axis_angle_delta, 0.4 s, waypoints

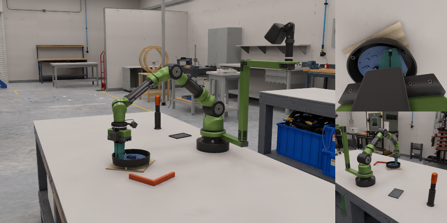R 521 81 46, 3 3 -100, 59 -81 -1, 6. Camera 932 1552 513, -39 -90 -17, -92 40 0

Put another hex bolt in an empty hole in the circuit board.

position: 0.0 0.0 0.0; gripper: 2.1
